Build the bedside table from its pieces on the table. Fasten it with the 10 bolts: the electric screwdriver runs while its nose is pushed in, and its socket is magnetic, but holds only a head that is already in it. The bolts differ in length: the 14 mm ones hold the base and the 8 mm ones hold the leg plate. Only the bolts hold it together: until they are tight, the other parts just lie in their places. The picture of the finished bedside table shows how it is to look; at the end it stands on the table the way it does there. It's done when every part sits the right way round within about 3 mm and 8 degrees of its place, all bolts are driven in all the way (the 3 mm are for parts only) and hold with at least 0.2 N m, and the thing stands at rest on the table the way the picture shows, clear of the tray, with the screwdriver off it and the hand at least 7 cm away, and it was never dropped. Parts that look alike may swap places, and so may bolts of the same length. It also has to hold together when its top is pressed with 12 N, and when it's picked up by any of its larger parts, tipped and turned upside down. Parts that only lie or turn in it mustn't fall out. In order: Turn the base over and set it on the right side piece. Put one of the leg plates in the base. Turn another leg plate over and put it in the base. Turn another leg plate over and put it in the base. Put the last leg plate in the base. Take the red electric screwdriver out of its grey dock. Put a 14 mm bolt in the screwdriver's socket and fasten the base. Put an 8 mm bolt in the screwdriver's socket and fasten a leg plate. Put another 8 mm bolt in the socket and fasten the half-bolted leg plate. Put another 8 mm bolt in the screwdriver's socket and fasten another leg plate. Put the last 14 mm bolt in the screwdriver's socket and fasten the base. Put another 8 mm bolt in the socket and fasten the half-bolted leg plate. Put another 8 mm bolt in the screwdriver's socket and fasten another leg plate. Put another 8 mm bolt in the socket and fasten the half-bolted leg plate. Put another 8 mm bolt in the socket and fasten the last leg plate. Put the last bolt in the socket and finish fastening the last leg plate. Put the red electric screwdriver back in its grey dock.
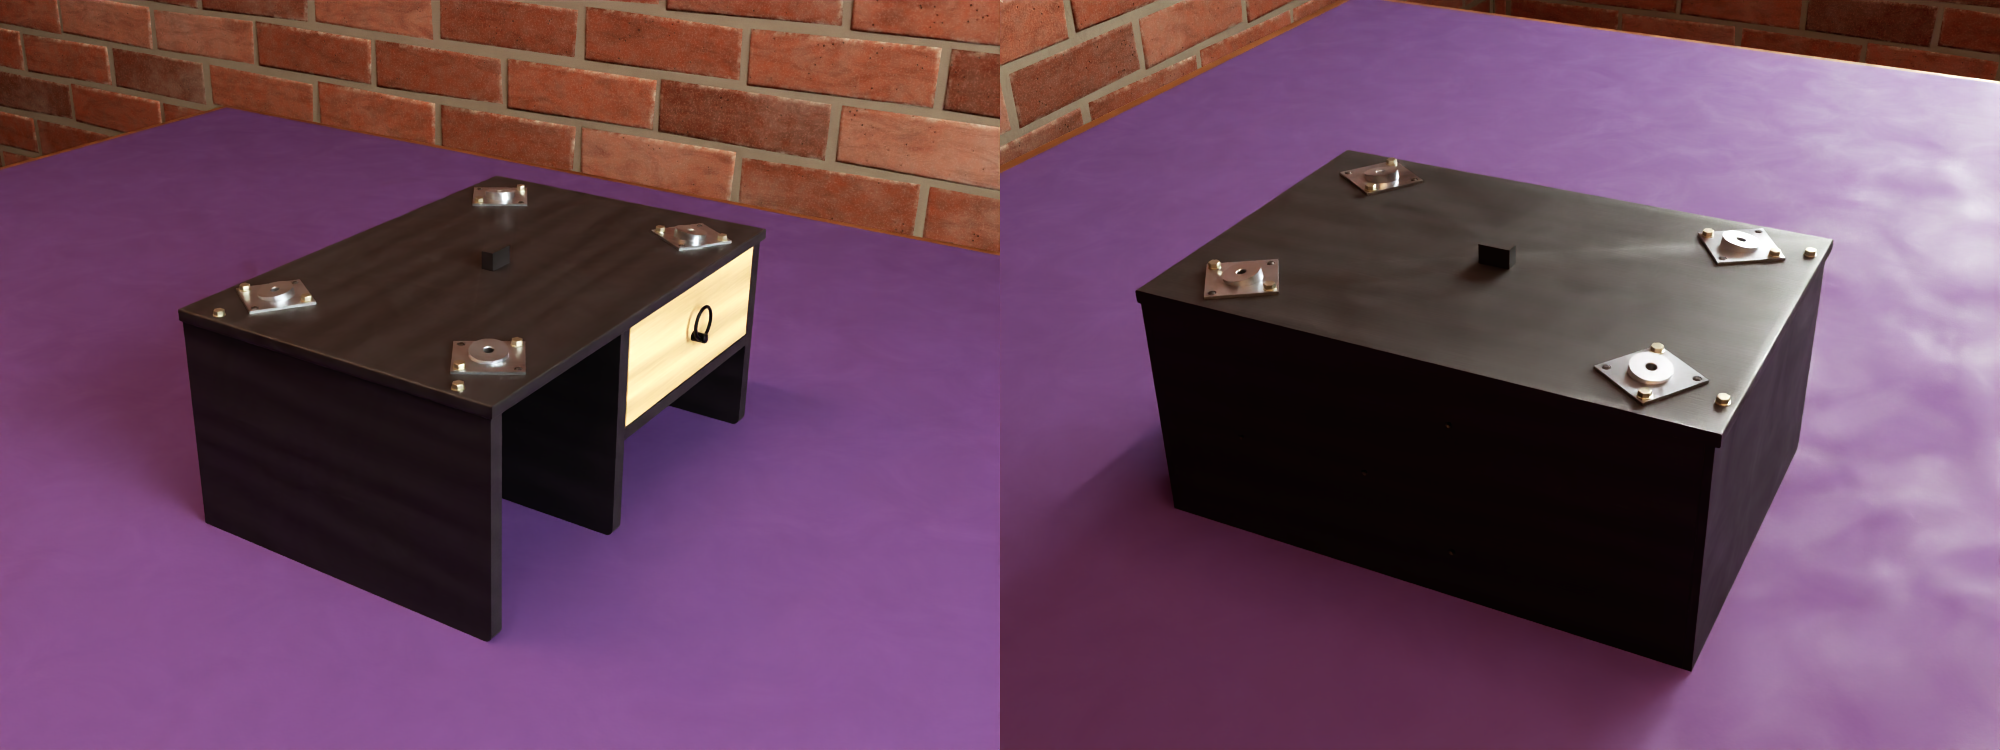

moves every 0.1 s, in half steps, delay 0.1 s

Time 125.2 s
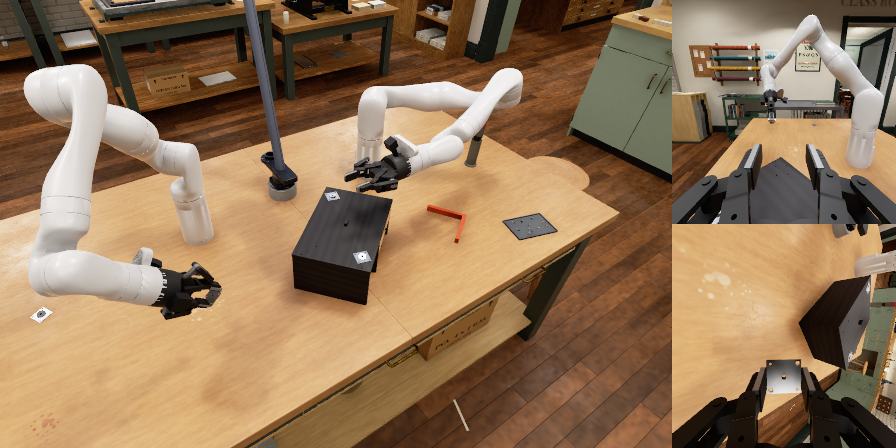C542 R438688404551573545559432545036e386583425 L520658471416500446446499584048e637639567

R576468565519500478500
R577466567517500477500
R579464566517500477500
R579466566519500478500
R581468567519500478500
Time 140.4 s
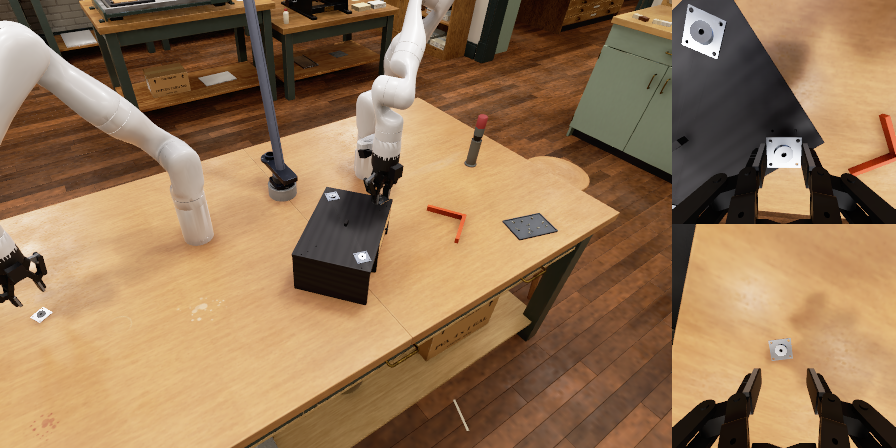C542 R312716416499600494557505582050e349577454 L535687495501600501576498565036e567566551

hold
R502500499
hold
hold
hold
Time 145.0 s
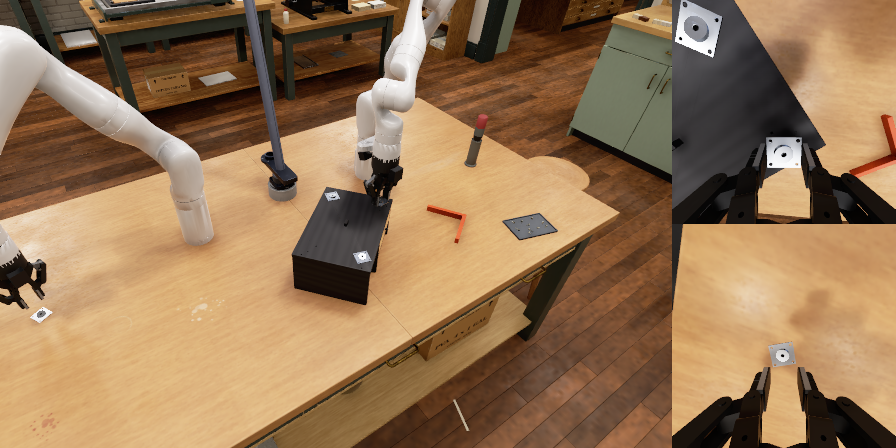C542 R312718417498600494565506575030e349578453 L535690495501600501576498565036e567568549

R500504500500524500500 L500512500
R500504500500530500500 L500508500
R500506500501532502500 L500504500
R500506500501532502500
R501506497500534500500 L500502500
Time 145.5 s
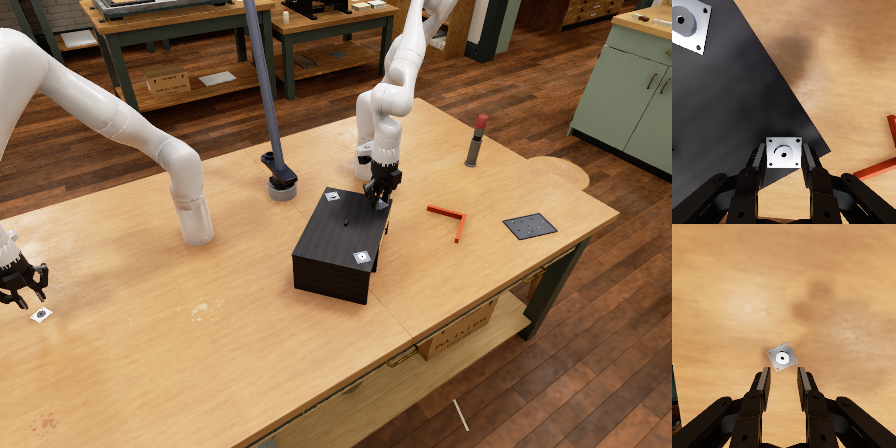C542 R312719417496600495582506557030e351578450 L535692495501600500577499564036e567568549

R498504501500534500500
R499504498500534500500
R500506500500534500500
R500506500500534500500
R500506500500534500500
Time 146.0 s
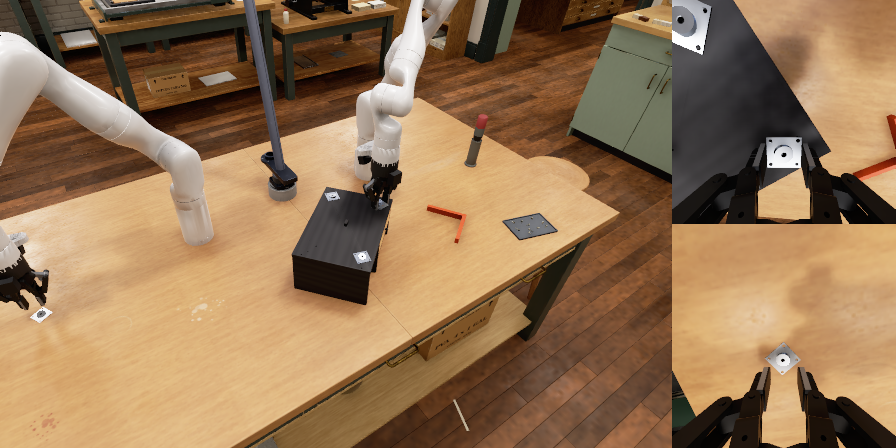C542 R312721418495600497597506525030e353579446 L535692495501600501577499564036e567568548

R500506500500534500500
R500506500500534500500
R500506500501534502500
R498506501501534502500
R500506500500534500500
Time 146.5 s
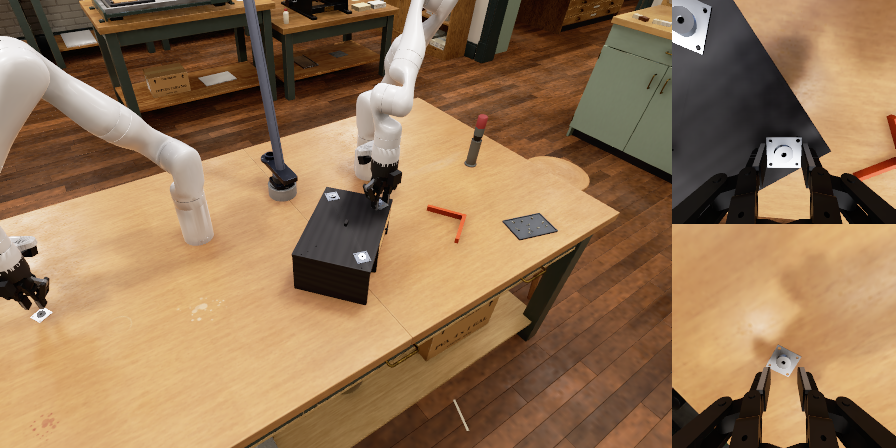C542 R313723418494600499600506493030e355580443 L535692495501600501577499564036e567568548

R499506498498534501500
R499510498498534501500
R499510498500532500500
R498510501500530500500
R500510500500530500500
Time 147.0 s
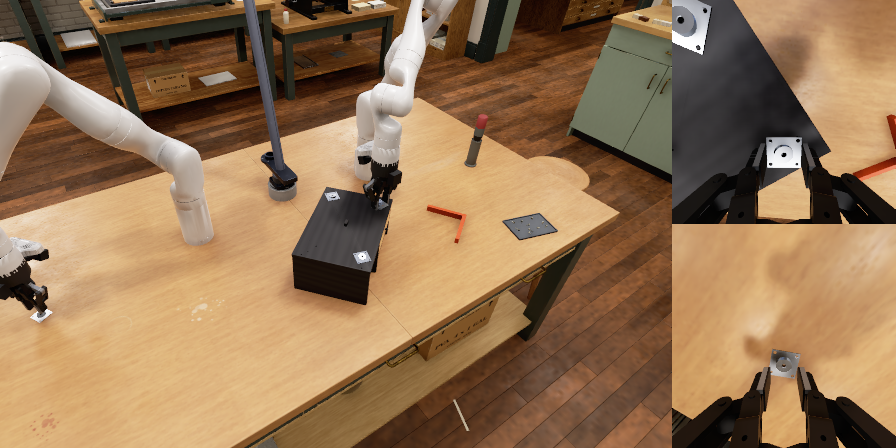C542 R313725419493600501594506466030e356582439 L535692495501600501577499564036e567568548

R501516502500524500500
R500520500500512500500
R500520500500506500500
R500514500
R500508500
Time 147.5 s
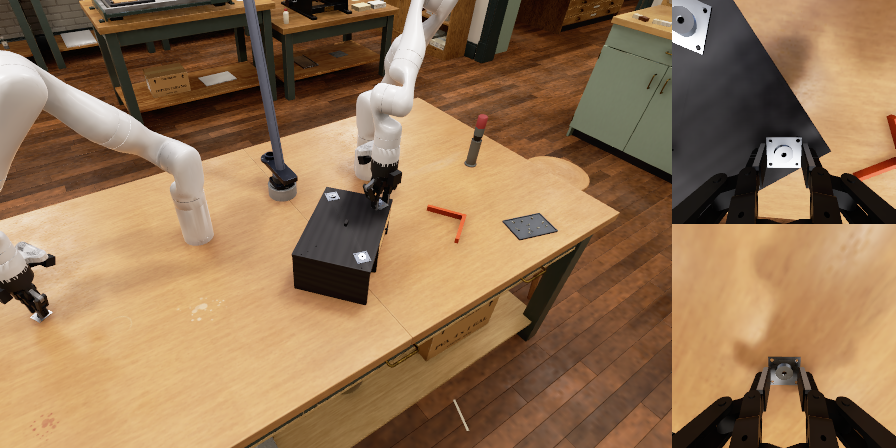C542 R313729419494600502589506454030e354585436 L535692495501600501577499564036e567568548

R502504499500500500470
R502504499
hold
hold
hold
hold
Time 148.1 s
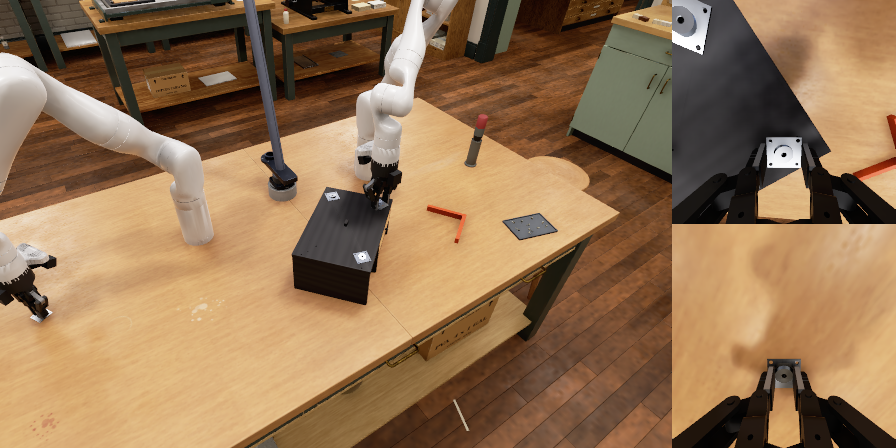C542 R313730419494600502589506454019e354585436 L535692495501600501577499564036e567568548

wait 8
Re481496520
hold
hold
hold
hold
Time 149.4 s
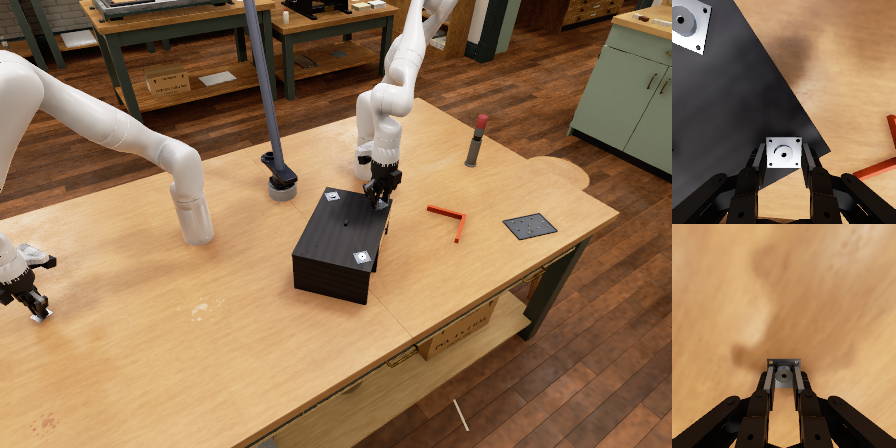C542 R313730419494600502589506454019e352585439 L535692495501600501577499564036e567568548

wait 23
L500502500500500500515
L500502500500500500511
hold
hold
hold
hold
hold
hold
hold
Le509504500
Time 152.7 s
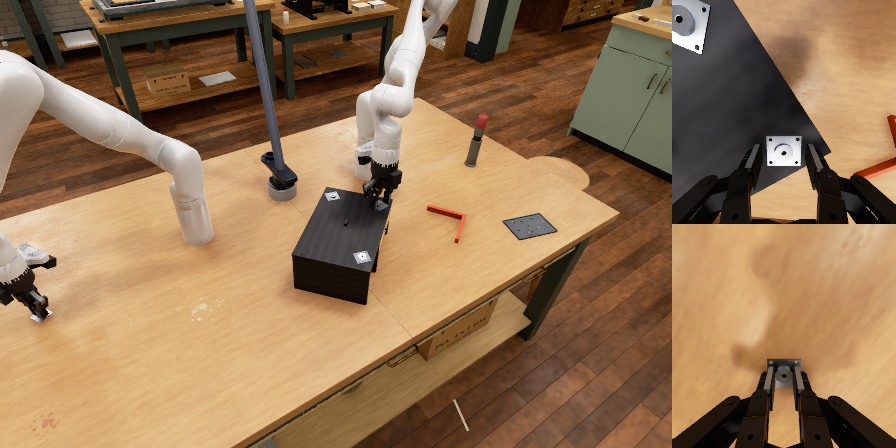C542 R313730419494600502589506454019e352585439 L535692495501600501577499564047e567568548

hold
hold
hold
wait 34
L500490500
L500470500
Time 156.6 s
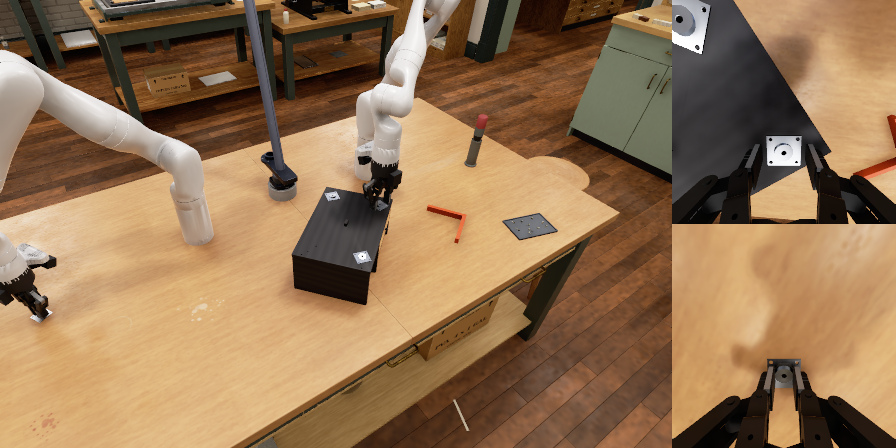C542 R313730419494600502589506454019e352585439 L535692495501600501577499564047e568568548

L507450508501494497513
L522438522505488493500
L542444538509478488500
L558468554512466484500
L570492566516460479500
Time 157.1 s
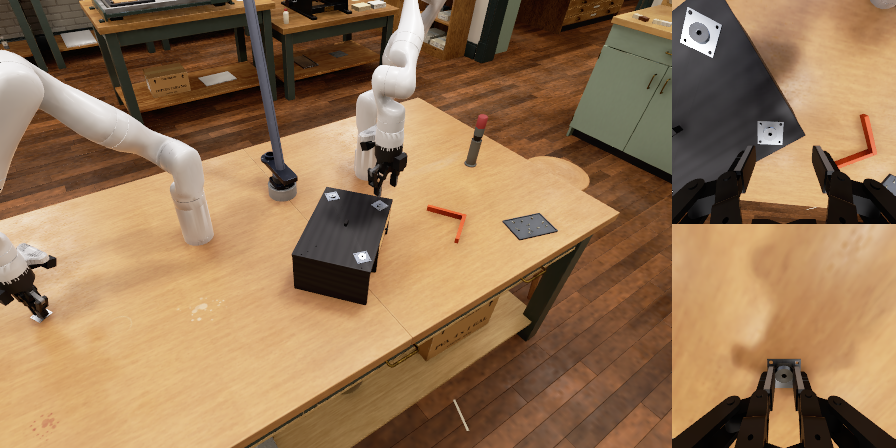C542 R313730419494600502589506454019e352585439 L540679500507600505568491573060e562562560

L574502573517456477500
L575502572516456475500
L575506572517456474500
L574506573517456474500
L575508575517456474500
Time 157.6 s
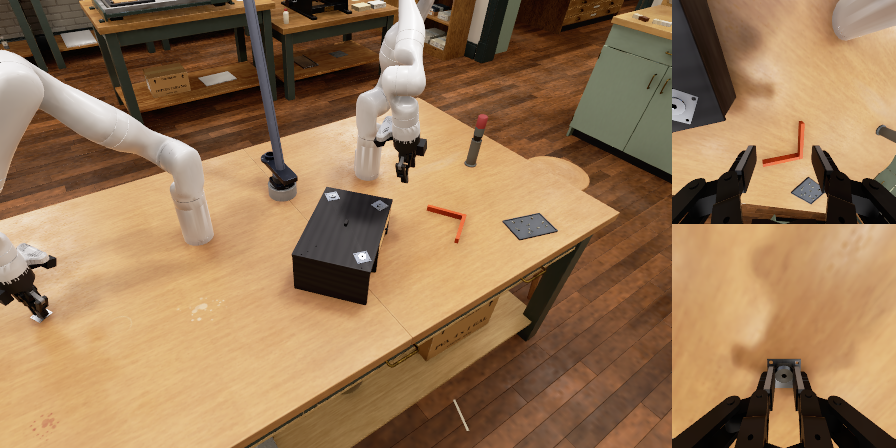C542 R313730419494600502589506454019e352585439 L561681519523593528526467591060e559562561

L573508576516458475500
L572508574517458477500
L570506571515458473500
L570506571512462468500
L570506571509466463500
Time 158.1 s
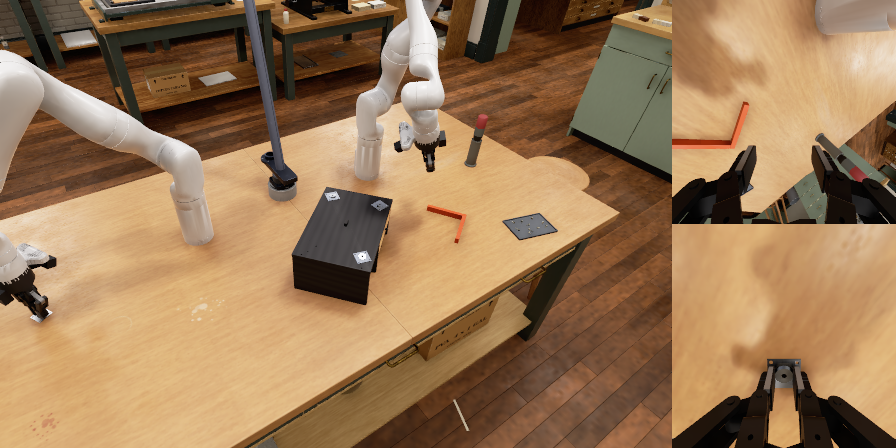C542 R313730419494600502589506454019e352585439 L580684536529582549481454587060e562564557

L572506570507470459500
L572506567506474458500
L570506566506474458500
L570506566506474458500
L570506566506476458500
